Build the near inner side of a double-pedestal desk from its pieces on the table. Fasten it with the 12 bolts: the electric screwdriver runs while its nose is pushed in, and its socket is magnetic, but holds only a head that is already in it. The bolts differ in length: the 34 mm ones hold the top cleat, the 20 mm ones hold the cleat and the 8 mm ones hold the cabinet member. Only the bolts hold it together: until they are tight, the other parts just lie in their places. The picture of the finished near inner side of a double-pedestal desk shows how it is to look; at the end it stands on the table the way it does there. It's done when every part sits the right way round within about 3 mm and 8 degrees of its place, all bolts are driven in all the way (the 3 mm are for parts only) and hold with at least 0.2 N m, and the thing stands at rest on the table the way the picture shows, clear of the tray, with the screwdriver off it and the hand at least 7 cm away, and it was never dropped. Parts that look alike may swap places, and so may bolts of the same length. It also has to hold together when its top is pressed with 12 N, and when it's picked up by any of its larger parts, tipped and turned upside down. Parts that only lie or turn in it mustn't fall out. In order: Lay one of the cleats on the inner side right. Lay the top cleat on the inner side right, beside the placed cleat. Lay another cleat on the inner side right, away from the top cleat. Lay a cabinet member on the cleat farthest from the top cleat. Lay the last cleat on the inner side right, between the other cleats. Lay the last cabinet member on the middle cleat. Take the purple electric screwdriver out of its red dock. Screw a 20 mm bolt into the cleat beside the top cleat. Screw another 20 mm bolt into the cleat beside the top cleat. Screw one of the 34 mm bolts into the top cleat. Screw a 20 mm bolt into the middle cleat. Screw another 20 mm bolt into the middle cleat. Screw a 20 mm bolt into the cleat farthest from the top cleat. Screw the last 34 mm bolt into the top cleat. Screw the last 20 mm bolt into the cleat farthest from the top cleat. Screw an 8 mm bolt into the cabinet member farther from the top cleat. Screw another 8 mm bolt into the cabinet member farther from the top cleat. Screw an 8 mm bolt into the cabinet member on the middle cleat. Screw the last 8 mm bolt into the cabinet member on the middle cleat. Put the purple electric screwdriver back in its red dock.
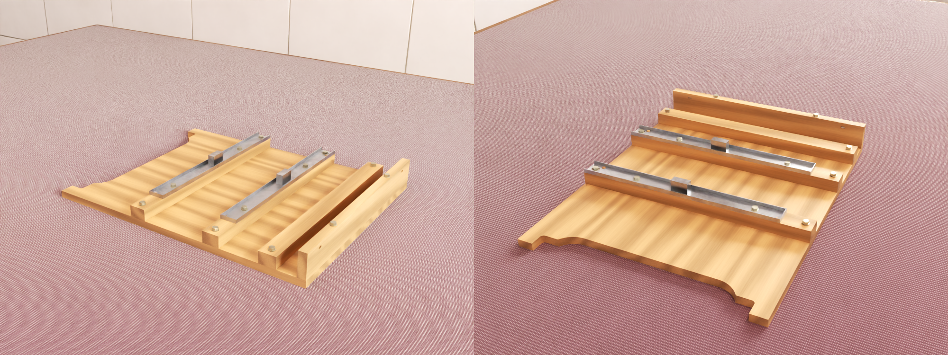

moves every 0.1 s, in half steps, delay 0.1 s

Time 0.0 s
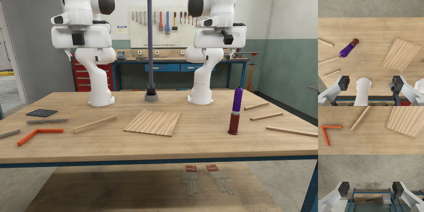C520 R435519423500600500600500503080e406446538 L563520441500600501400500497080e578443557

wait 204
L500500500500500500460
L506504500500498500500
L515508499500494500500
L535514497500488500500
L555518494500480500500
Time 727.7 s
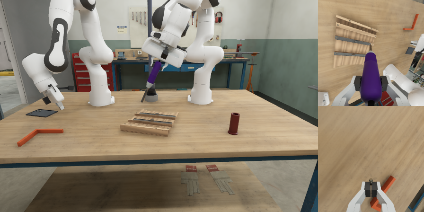C520 R371587479537593500565474429002e388447539 L501533470458591499409458497034e572443569

R397512539493484517500
R398514541495484516500
R400514541495484516500
R405518545495482516500
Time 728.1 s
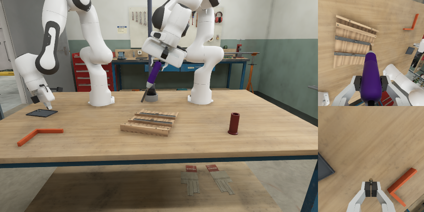C520 R349590487526596500576479439002e382448539 L501533470458591499409458497034e572443569

R409520548496482518500
R412522551496482518500
R413524555496480518500
R414528559496478520500e454518497
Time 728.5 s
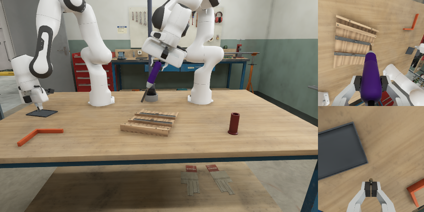C520 R330594497515599499586487451002e375450537 L501533470458591499409458497034e572443570

R419530555496480520500
R433534546498484518500
R452534533498488513500
R472534518501492508500
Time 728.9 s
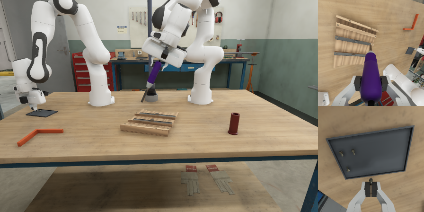C520 R315600508503600499593497464002e366455536 L501533470458591499409458497034e572443570

R487528506499496504500
R496522501
R498514501498500501514
R498508501500500500508
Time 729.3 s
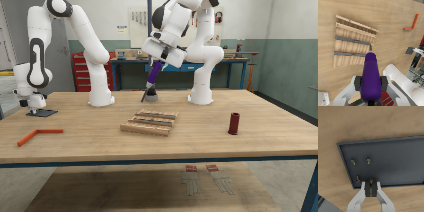C520 R313605510500600498594499467002e361458534 L501533470458591499409458497034e572443569

R500504500
hold
hold
hold
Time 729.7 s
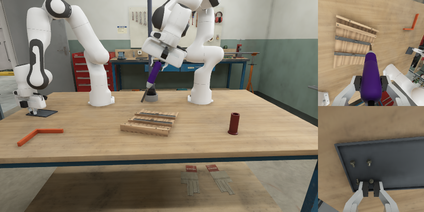C520 R312606510500600498594499467009e361459534 L501533470458591499409458497034e572443569

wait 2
R500498500
R500492500
R500486500
R500480500
R498480501
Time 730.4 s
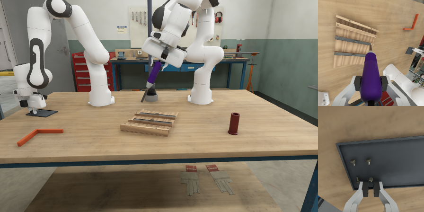C520 R313605510500600498594499467009e362458535 L501533470458591499409458497034e572443569

R498482501
R500490500
hold
R500500500
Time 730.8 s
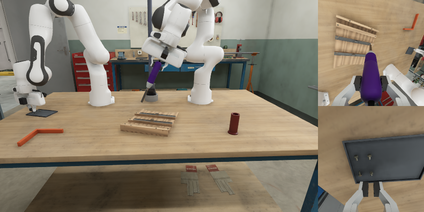C520 R312601510500600498594499467009e365455536 L501533470458591499409458497034e572443569

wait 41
R502502499
R501504497
R501510497501500502500
R499514498
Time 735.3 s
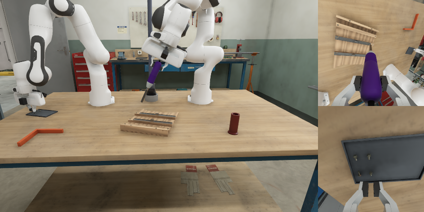C520 R312602509500600498594500467009e364456535 L501533470458591499409458497033e572443569

R499516498
R499514498
R499514498
R499512498
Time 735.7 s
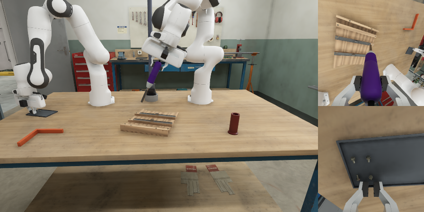C520 R312605509500600499594500467009e362458534 L501533470458591499409458497033e572443569

R500508500
R500504500498500501503
R500502500498500501503
R500500500500500500503
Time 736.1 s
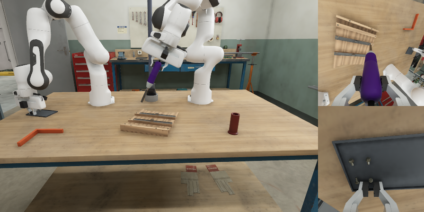C520 R312606509499600498594500467009e361459533 L501533470458591499409458497033e572443569

R500500500500500500495
hold
hold
hold
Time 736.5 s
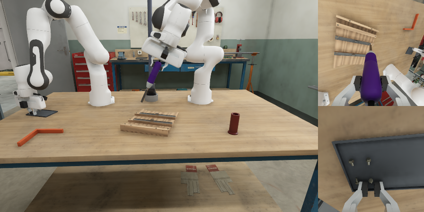C520 R312607509499600498594500467004e360459534 L501533470458591499409458497033e572443569

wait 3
R501500502
hold
R501500502
R501500502
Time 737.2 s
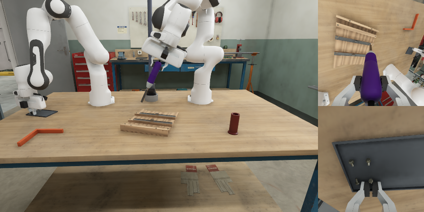C520 R312607509499600498594500467004e360459534 L501533470458591499409458497033e572443569

R501500502500500500495
hold
hold
hold
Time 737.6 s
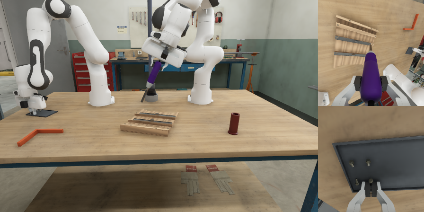C520 R312607510499600498594500467002e360459534 L501533470458591499409458497033e572443569

hold
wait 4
Re495498510
hold
hold
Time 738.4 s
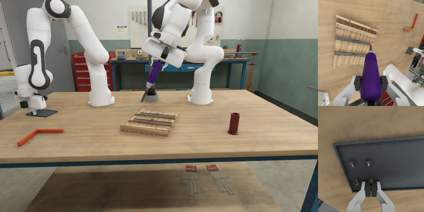C520 R312607510499600498594500467002e360459534 L501533470458591499409458497033e572443569

R500500500500500500500
hold
hold
hold
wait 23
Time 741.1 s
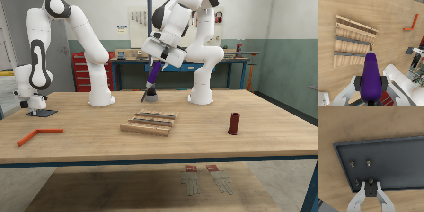C520 R312607510499600498594500467002e360459535 L501533470458591499409458497033e572443569

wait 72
R500496500
R502492499
R503480497
R507472496501502497500
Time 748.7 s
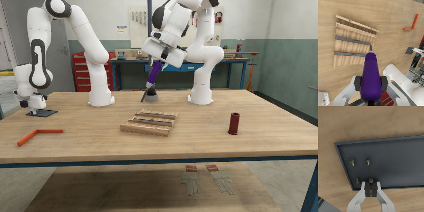C520 R313605509499600498594500467002e360458535 L501533470458591499409458497033e572443569

R519462487501506496500
R537460477501510491500
R558460459502516487500
R575466447504520482500
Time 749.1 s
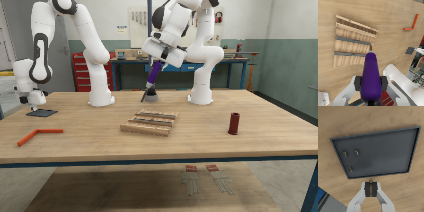C520 R318598506503600498592497461002e368453538 L501533470458591499409458497033e572443569

R584472442504522480500
R586474443504520480500
R589474444504520480500
R591476444504520482500
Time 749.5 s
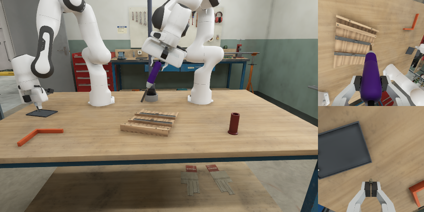C520 R338591493518598499582485445002e379448540 L501533470458591499409458497033e572443569

R595478451505518484500
R598482458505518484500
R599486462505518484500
R602488463507516483500
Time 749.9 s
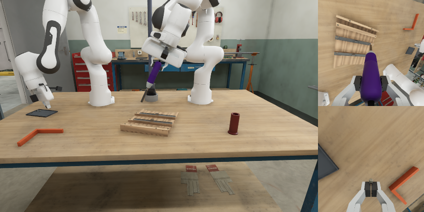C520 R355587484527596500573479435002e385447541 L501533470458591499409458497033e572443569

R604490464507516483500
R603490467507516483500
R603490469507516483500
R604490471507514485500
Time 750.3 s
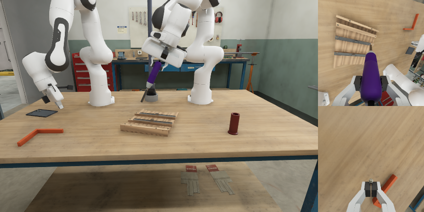C520 R380585477539592501560475424002e392446541 L501533470458591499409458497033e572443569

R605492473507514485500
R606494476507516485500
R607498478507516485500
R607502480509514484500
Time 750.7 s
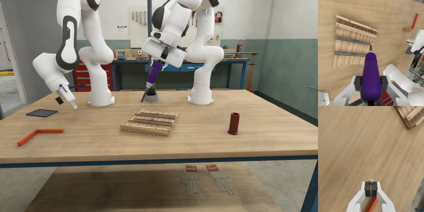C520 R402584472548587501548474416002e396446539 L501533470458591499409458497033e572443569

R608502482509514484500
R607500485511516483500
R607500485511516483500
R607502485511516483500
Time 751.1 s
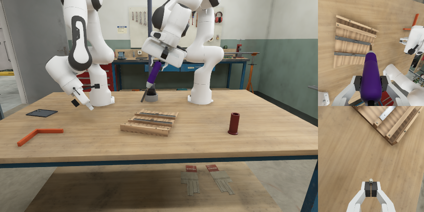C520 R421584469557582502537476410002e398447536 L501533470458591499409458497033e572443569

R609500486511516483500
R612500487513516481500e505514466
R610500494514514480500
R606500502516516480500
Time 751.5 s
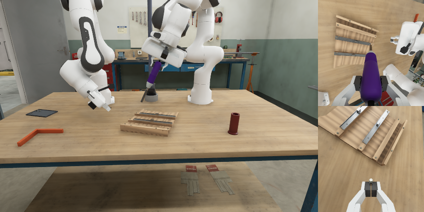C520 R447584466568573503523483404002e401450528 L501533470458591499409458497033e572443569

R608498506516516480500
R609498509518516479500
R601496510519516481500
R586496511519514481500
